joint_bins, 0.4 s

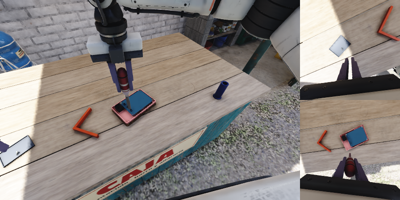R joints 107 8 -96 78 -73 91 69, 473 6 258, 1 -1 -100, -1 -100 1, 30. L joints 102 79 -110 100 -88 84 21, 400 456 123, -5 0 -100, 1 -100 0, 11. Torso joints 352. Base. Camera 146 -15 557, 64 -13 -76, -20 -98 0

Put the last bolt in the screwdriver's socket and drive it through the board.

129 119 130 147 130 122 156 1 103 81 120 49 152 142 92 31 128 128 128 128
